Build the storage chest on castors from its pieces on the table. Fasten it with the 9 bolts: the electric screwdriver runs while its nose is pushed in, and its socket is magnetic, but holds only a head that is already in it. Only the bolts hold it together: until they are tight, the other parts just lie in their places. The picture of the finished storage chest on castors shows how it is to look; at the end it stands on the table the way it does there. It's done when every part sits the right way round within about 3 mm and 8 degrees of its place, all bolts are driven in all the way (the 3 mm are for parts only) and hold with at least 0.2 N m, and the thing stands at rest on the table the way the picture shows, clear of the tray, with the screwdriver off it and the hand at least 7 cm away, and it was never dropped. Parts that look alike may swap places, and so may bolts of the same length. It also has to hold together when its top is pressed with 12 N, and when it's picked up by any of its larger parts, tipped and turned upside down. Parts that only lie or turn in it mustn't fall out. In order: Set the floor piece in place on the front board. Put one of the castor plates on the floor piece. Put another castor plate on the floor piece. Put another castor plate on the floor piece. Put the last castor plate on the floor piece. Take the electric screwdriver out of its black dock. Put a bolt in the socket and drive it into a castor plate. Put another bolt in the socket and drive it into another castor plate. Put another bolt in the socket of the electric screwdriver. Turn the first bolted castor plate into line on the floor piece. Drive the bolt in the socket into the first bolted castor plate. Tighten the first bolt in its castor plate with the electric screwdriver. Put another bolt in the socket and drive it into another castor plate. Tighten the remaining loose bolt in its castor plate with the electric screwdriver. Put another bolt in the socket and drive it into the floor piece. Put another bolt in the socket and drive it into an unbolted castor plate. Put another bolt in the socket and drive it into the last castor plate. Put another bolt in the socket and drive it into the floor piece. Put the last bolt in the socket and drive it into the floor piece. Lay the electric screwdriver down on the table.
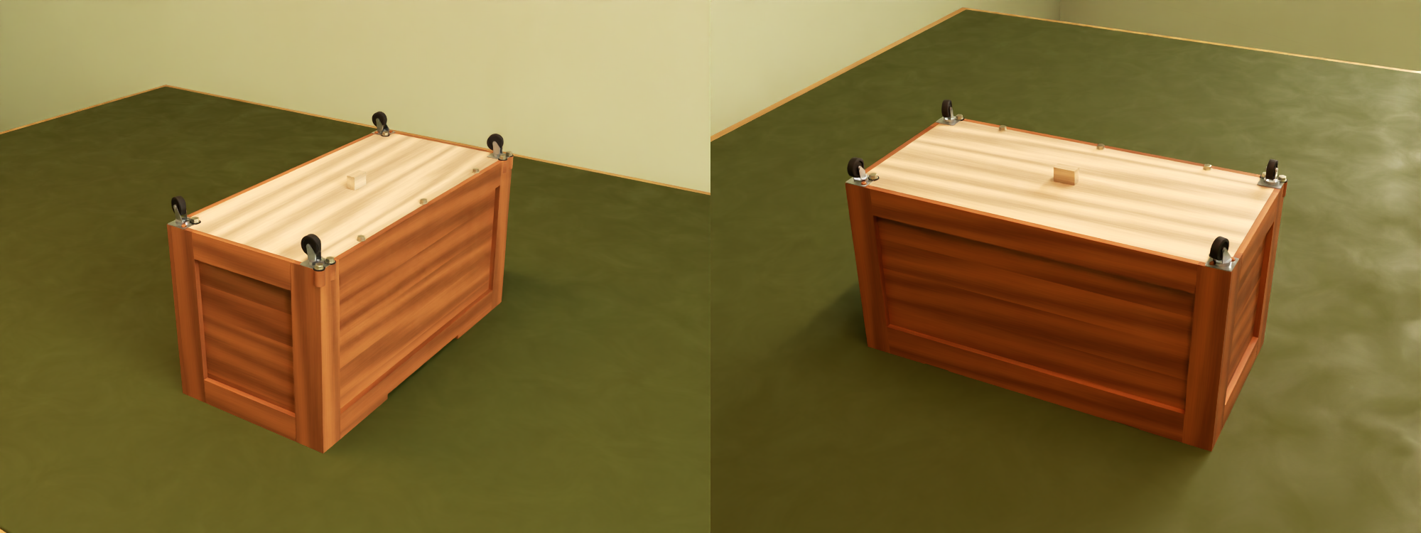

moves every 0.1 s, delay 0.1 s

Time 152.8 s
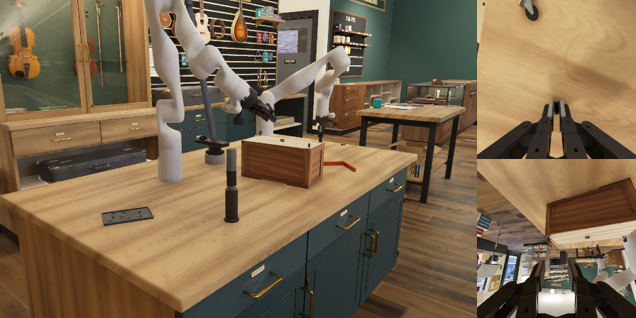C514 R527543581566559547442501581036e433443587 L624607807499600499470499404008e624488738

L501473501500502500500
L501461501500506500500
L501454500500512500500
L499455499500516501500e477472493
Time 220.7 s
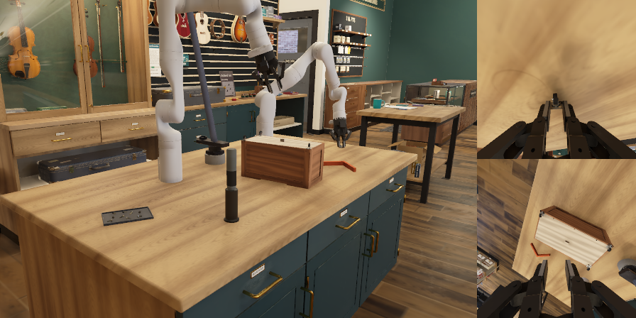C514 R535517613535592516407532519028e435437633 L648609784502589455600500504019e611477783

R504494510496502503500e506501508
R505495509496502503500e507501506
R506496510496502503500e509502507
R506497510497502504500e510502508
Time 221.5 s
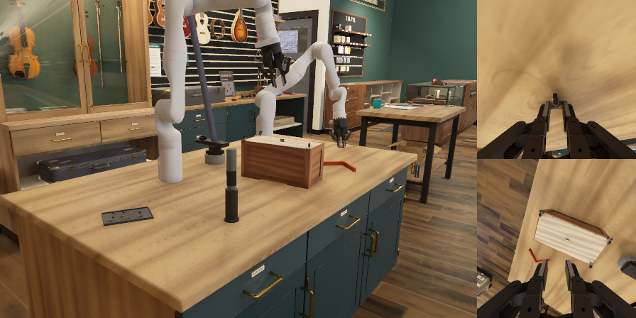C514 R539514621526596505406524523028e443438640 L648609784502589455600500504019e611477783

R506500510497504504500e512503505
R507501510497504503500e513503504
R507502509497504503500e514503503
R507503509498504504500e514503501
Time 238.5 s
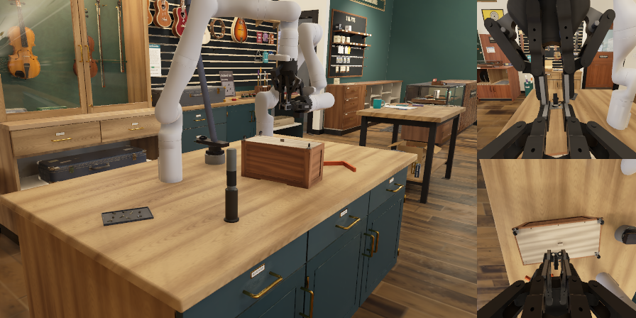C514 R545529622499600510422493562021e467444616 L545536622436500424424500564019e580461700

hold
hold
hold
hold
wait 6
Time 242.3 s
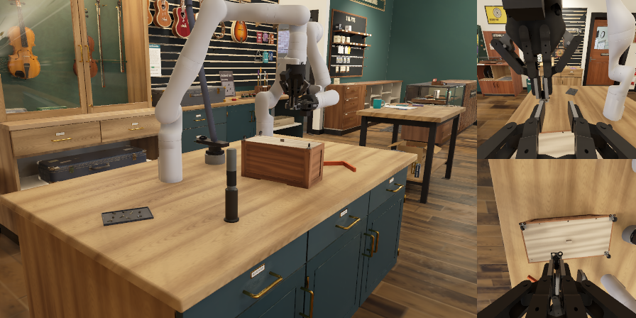C514 R557536621498600507419495559008e482451616 L558536635438508422421498562036e581456711

R541535498497496498500 L537504527516491493500
R539533498497496499500 L535504525515490493500
R537529499497497499500 L533504526515489493500
R529526502497498499500 L533504526515488493500
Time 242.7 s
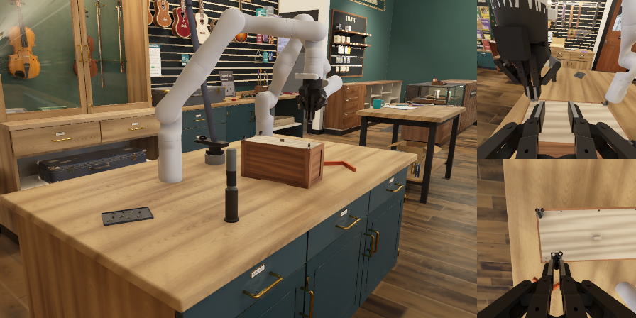C514 R574550620499600503416498555008e499462617 L573538646451530418413493549036e570446723

R521524506 L534504525514487493500
R513519507499499498500 L534505524513487493500
R506512503 L533504522512487493500
R502504502 L528503519509488493500
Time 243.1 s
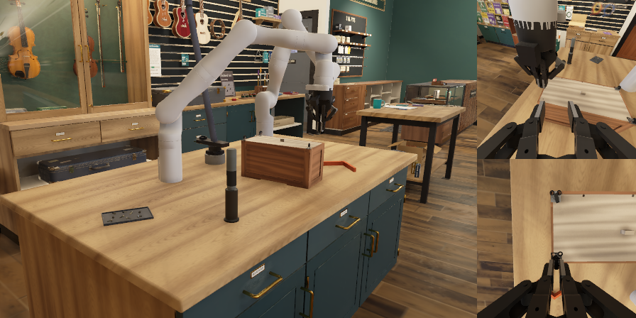C514 R582559622500600500415500553008e504468619 L587540656470550418405494531036e558440733

R500501501500500500500 L522503516507490494500
L514503511505493496500
L509502506503496498500
L504501503502498499500
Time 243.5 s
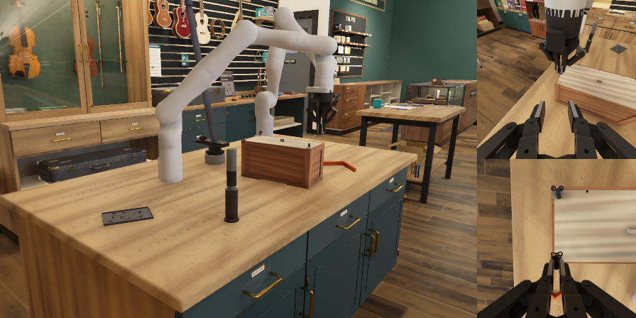C514 R582559623500600500415500553008e504468619 L595541662484558420402499519036e553439737

hold
hold
hold
hold
hold
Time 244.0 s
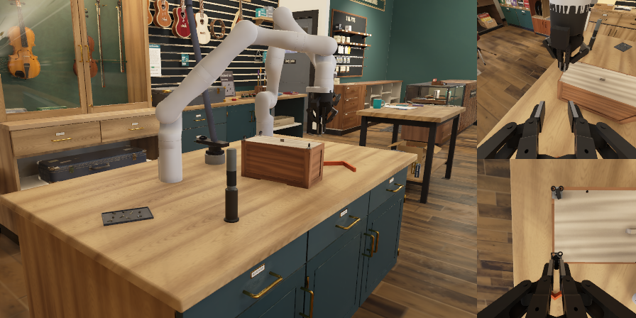C514 R582559622500600500415500553008e504468619 L596542663486559421402499517036e552438738

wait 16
R501501501
R503504504
R505508508
R508512512500501501500
R509514512
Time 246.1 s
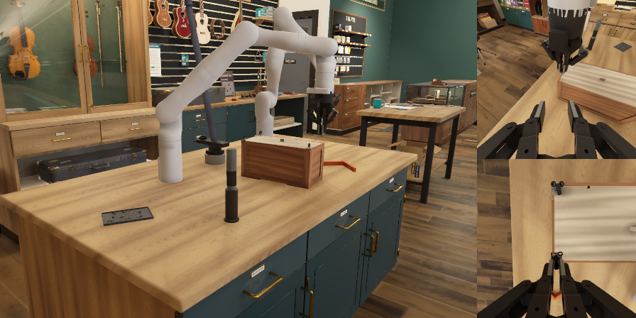C514 R584562625500600500415500553008e507470621 L596542663486559421402499517036e552438738

R506514509
R502511505
R501507501
R500505500
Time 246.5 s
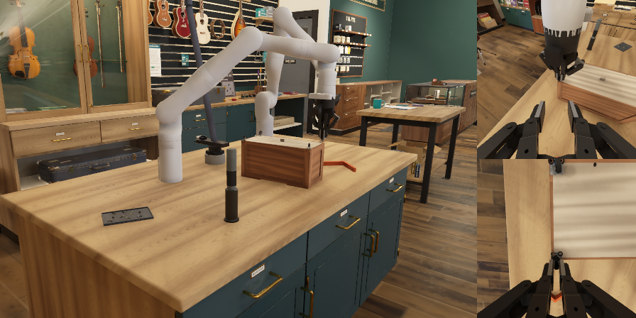C514 R586567628500600500416499554008e509473622 L596542663486559421402499517036e552438738

R499504500
R499503500
R499504499
R499504498
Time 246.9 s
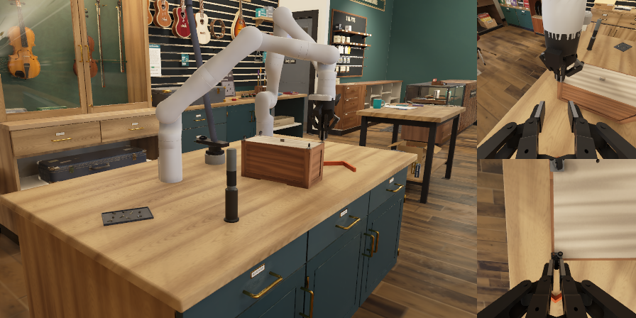C514 R586567628500600501416500554008e509473622 L596542663486559421402499517036e552438738

hold
R500504497
R500504498
R501504499
R501504501
hold
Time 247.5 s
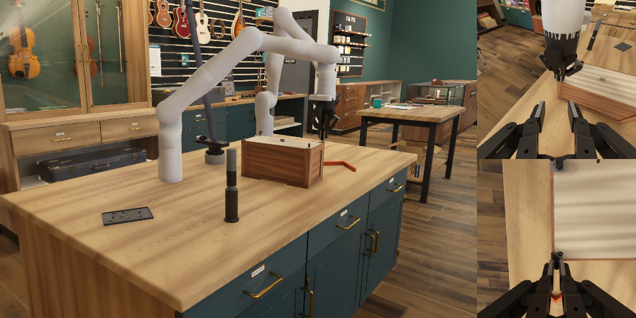C514 R586567628500600500416499554008e509473622 L596542663486559421402499517036e552438738

R499504502
R498504502
R497504502
hold
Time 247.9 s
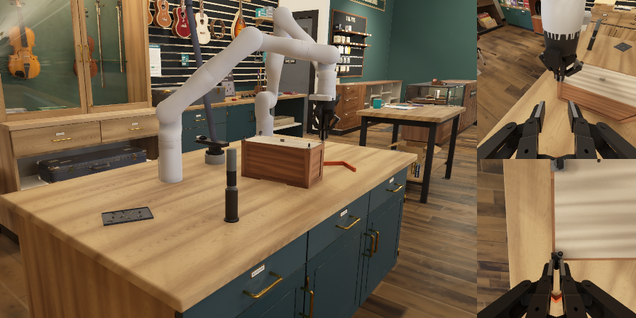C514 R586567628500600500416500554008e509473622 L596542663486559421402499517036e552438738

R497504500
hold
hold
R500502500
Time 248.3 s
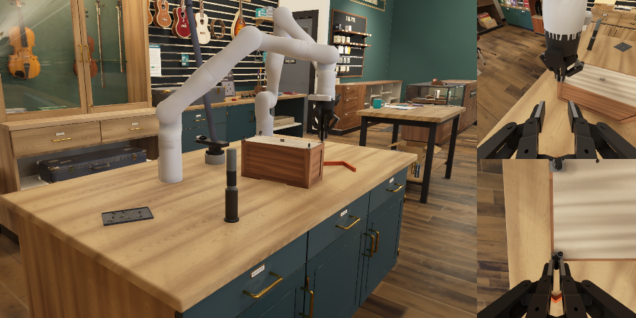C514 R586568628500600500416500554008e509472622 L596542663486559421402499517036e552438738

hold
R500502500500500500514
R500502500500501500508
hold
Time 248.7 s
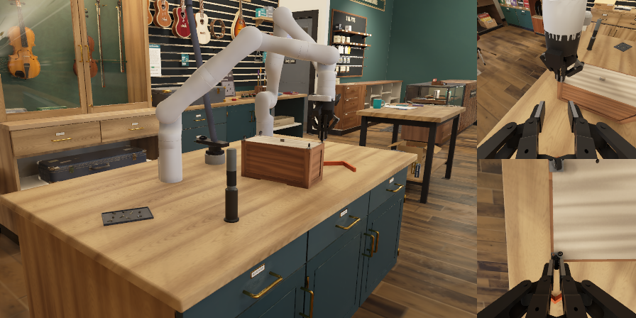C514 R586568628500600500416500554008e509472622 L596542663486559421402499517036e552438738

hold
hold
hold
hold
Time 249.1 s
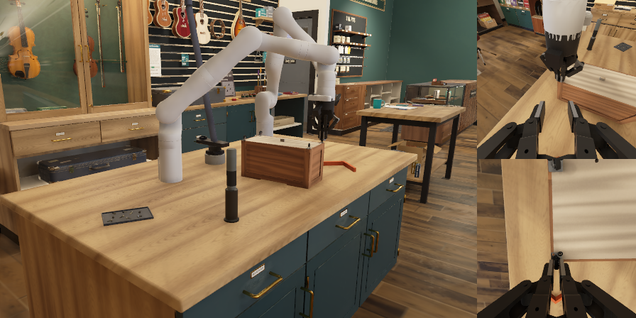C514 R586568628500600500416500555017e509473622 L596542663486559421402499517036e552438738

hold
hold
hold
hold
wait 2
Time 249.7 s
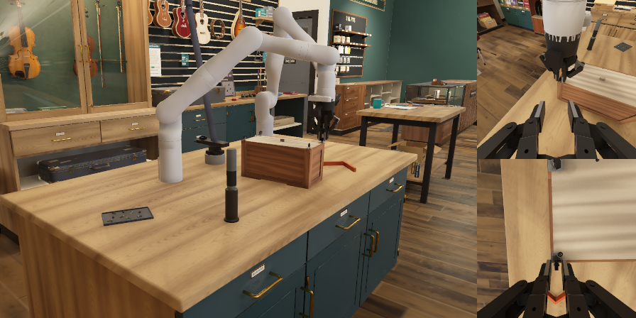C514 R586568628500600500416499555016e509473622 L596542663486559421402499517036e552438738

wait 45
R500498500
R500493500
R498484498500500500507
R493473492501500499500
R486466484502501497523
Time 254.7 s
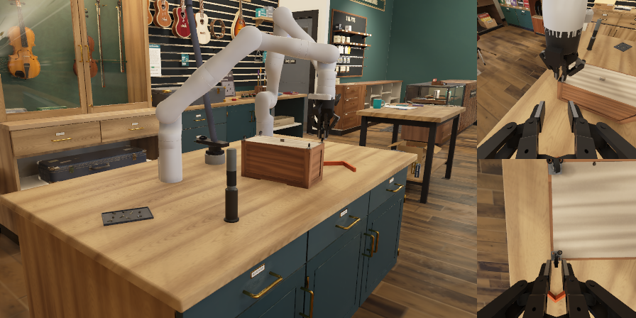C514 R585564627500600500416499555020e507470622 L596542663486559421402499517036e552438738

R479468474503503495500e465467479
R472474469504504494509
R468480462504504494500
R466483461505504493504
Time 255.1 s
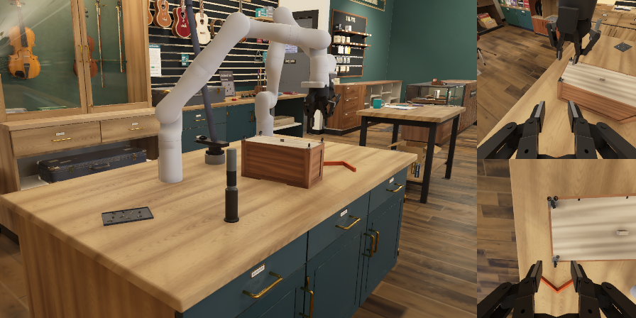C514 R575552616507600504419503558049e490456613 L596542663486559421402499517036e552438738

R465488462505504493500
R463490461505505493503
R462493462505504494500
R461495459505504494500
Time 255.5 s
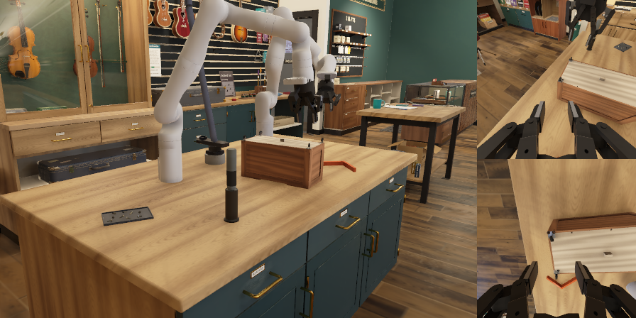C514 R560547600518598510423507564057e469446606 L596542663486559421402499517036e552438738

R462497460505504494500
R463496459505504493503
R463498460506504494500
R463498460506504494500
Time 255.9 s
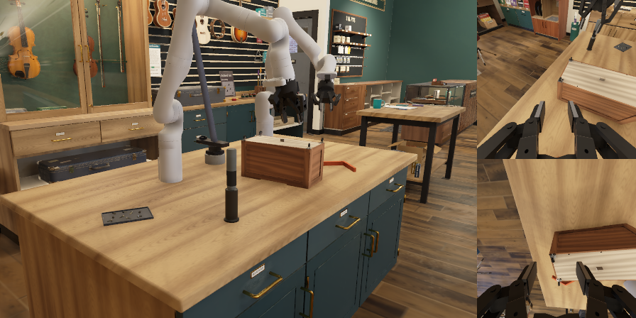C514 R544545583528595516428510568060e454441603 L596542663486559421402499517036e552438738

R464498462506504494500
R465497462505504494500
R464499463506504494500
R465500464506504494500
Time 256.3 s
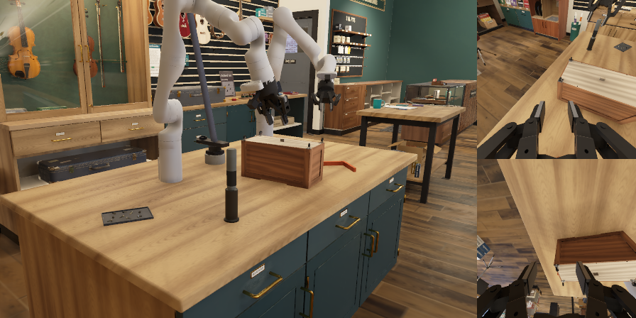C514 R529544567537590521433510573060e446440600 L596542663486559421402499517036e552438738

R465502464506504495500
R467502464506503495500e489505476
R467502462506503494500
R466502462507504494500
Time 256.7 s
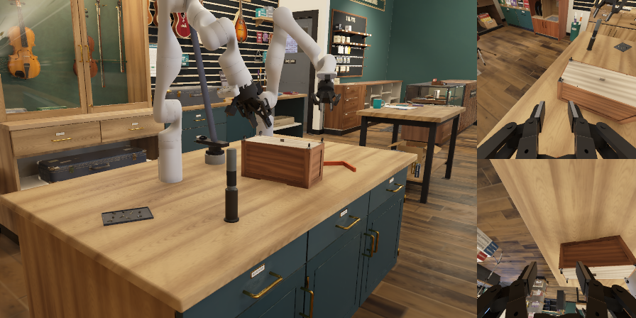C514 R515545552546585526437510577060e441442591 L596542663486559421402499517036e552438738

R464504460507504494500
R463505458507503494500
R463509458507503494500
R463512459507503494500
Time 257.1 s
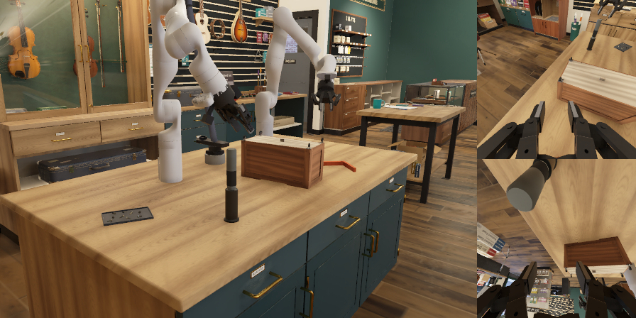C514 R500546535554578531442507581060e437448576 L596542663486559421402499517036e552438738

R464516461507503494500
R465519462507503495500
R467522465507503495500
R474523471507503495500
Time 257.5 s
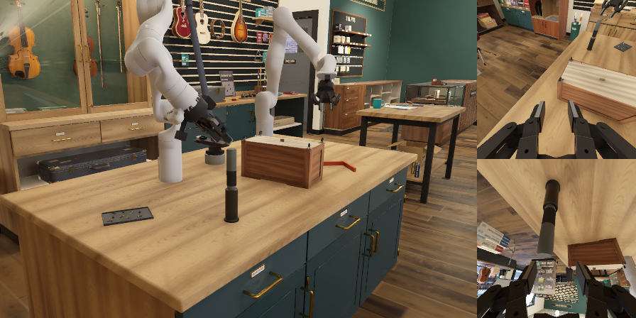C514 R484553519562570536446504584060e430460557 L596542663486559421402499517036e552438738

R487524483505502496500
R501521494503501497500
R508515501
R508508503
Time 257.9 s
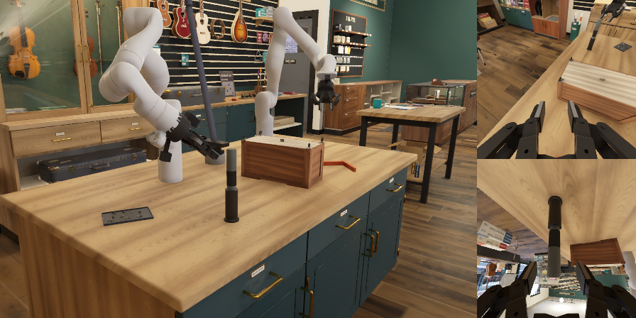C514 R480562513566564539449501586060e426468549 L596542663486559421402499517036e552438738

R506502503
R502501501
hold
hold
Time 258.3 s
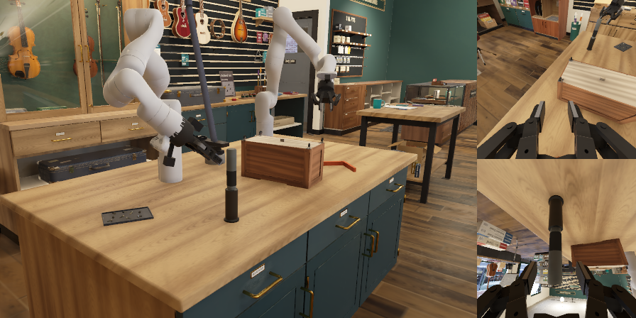C514 R482563514566564539449501586060e427468549 L596542663486559421402499517036e552438738

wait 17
R501500501
R505500502
R510500505
R515499508
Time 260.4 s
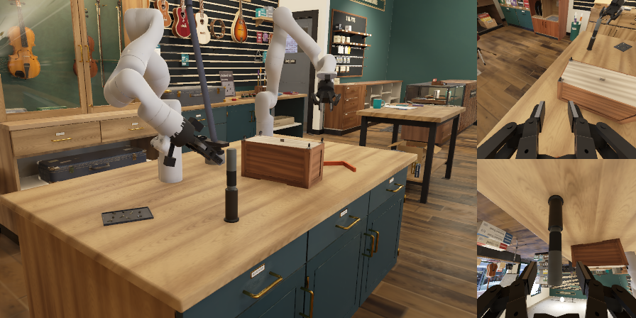C514 R483563514566564538449501586060e428467549 L596542663486559421402499517036e552438738

R517499509
R519500509
R518500509
R514499507
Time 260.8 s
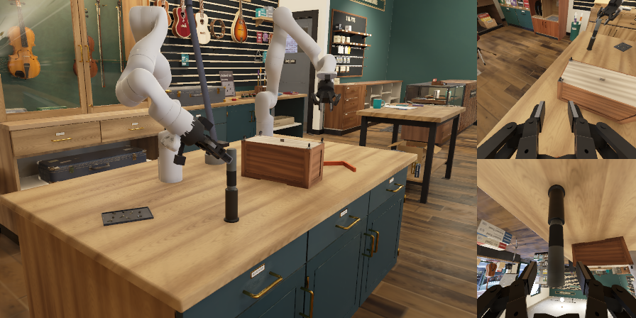C514 R490563518566564539449501586060e432465551 L596542663486559421402499517036e552438738

R510498505
R506500503
hold
hold
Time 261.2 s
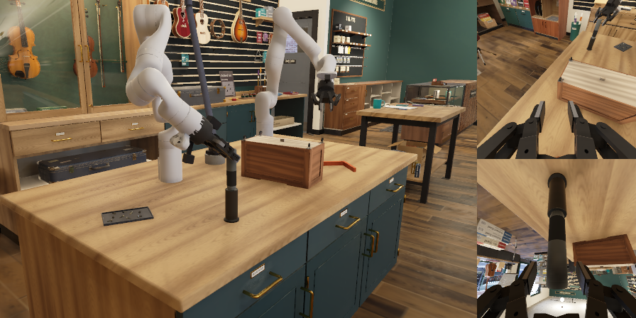C514 R494563520566564539449501586060e433464552 L596542663486559421402499517036e552438738

R499500500501500500460
R499500500501500500460
R500500500500500500460
R500500500500500500460
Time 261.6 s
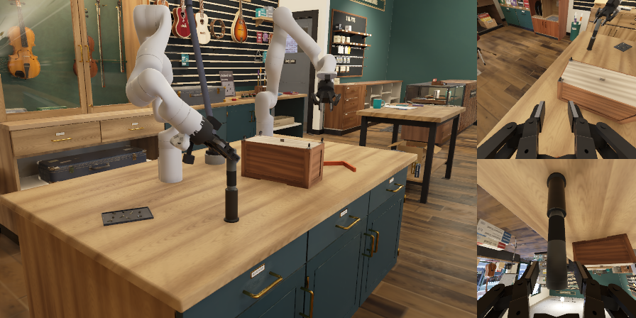C514 R494563520566564539449501586033e433464552 L596542663486559421402499517036e552438738

R500499500500500500467
hold
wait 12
R500497500 L499500498500501500504
R500491500 L496498495
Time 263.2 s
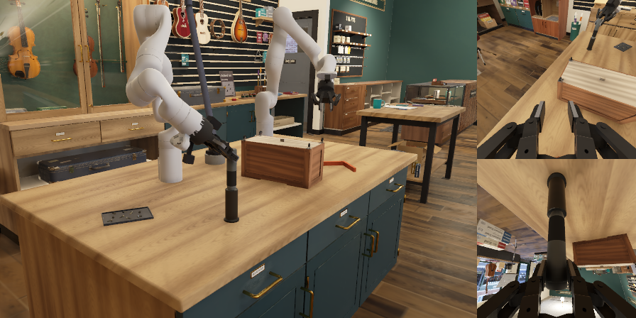C514 R494563520566564539449501586031e433464552 L596542663485559421402499518036e552439738

R500483500 L490496489501503499500
R500474501 L481491483502506499500
R500469502 L473487478503509499504
R500466501 L468483474503510499500
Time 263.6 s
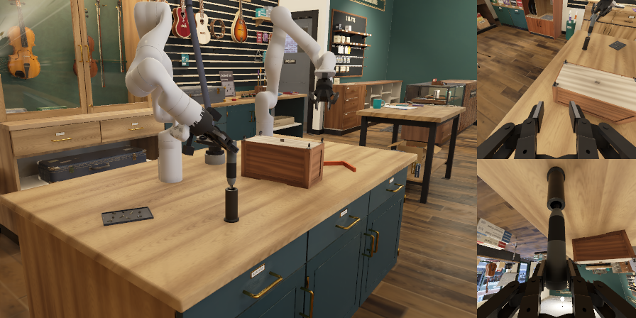C514 R494553520566564539449501586031e433460557 L589538656480561424403500526044e548438739

R499468500 L465482470503511499505
R499468500 L464480468502512499500
R500467500 L464481467502512499504
R501463501 L463482466501512499500
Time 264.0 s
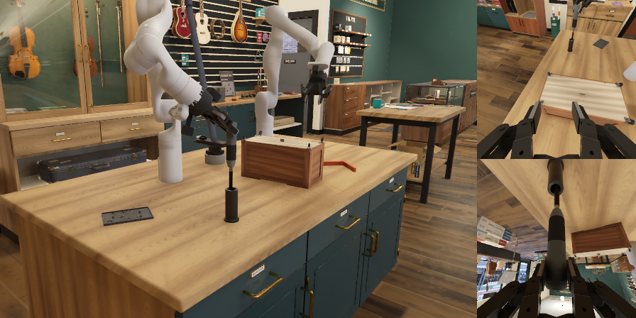C514 R494539520566564539449501586031e433457562 L574530643468565430409500541052e545437740

R505464508 L463483466501512499504
R512469524 L463484468501512500500
R519477539 L463484469500512501504
R522482545 L465485469499511501500
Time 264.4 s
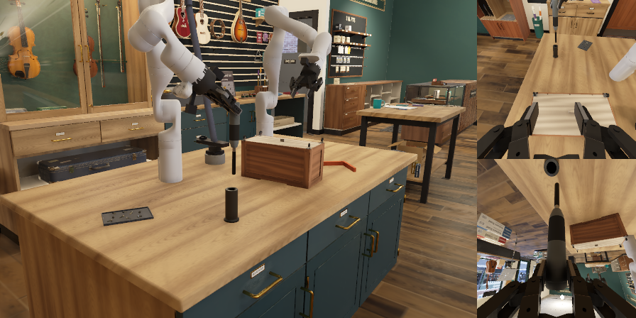C514 R498527529566564539449501586031e434450572 L558523629457566438418500557060e545438734

R521485545 L469489471499509501500
R521485546 L475495475499506500500
R521485546 L482502481500503500500
R521484547 L488504487e498502489
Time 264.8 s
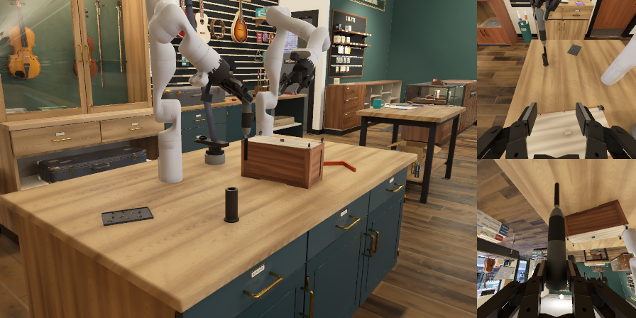C514 R508521548566564539449501586031e435442589 L547521619451565442424500564060e547439728

R521485548 L494505492
R522486548
R524487548
R525487548
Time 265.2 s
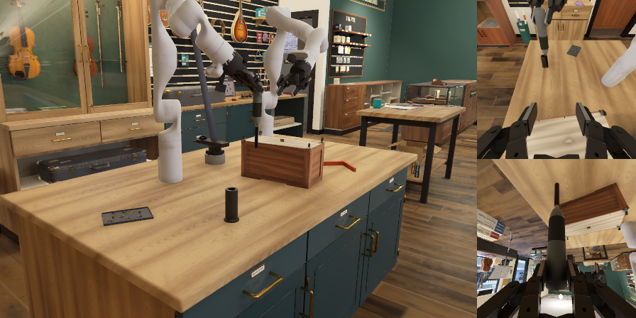C514 R517515569566564539449501586031e433438606 L545522616451565442424499565060e546440726

R525487548
R524486548
R522486547
R521486545
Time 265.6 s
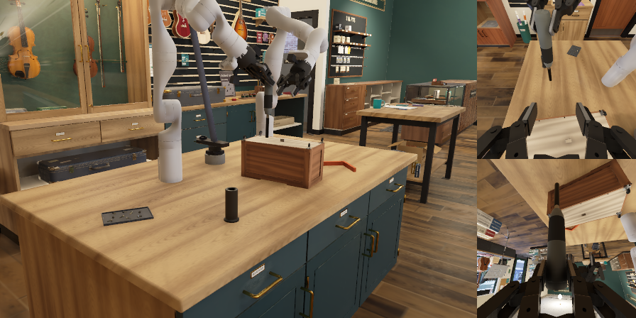C514 R528510589566564539449501586031e430436619 L545522617451565442424500564060e546440726

R520487541
R516488535
R512491527
R508495518
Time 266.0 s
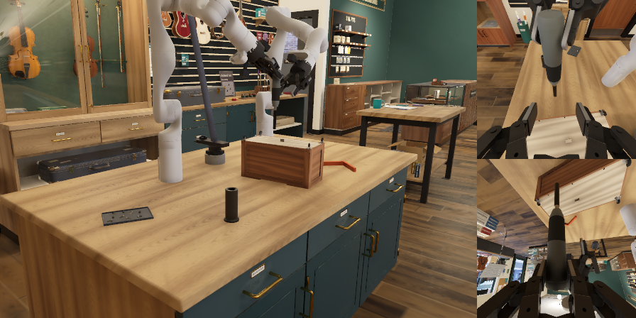C514 R535506604566564539449501586031e426436626 L545522617451565442423500564060e546440726

R504498511
hold
hold
R500499499
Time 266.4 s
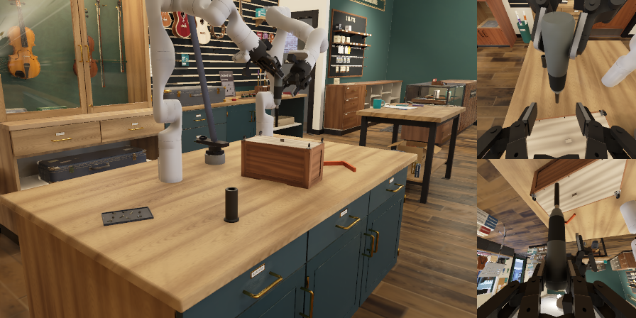C514 R536505607566564539449501586031e425436628 L545522617451565442423500564060e546440726

hold
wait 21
L497500497
L494500493
L489500489
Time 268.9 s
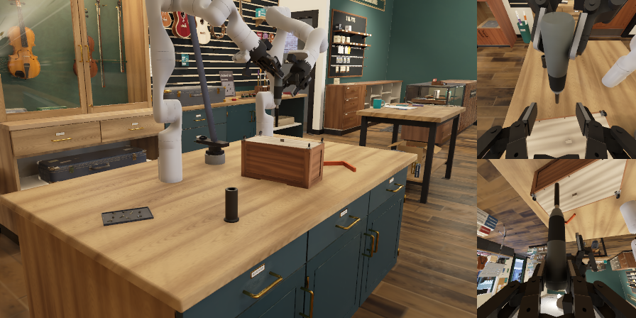C514 R536505607566564539449501586031e425436627 L544522615451565442424500564060e546440725

L488500486
L486500484
L487500483
L490499487
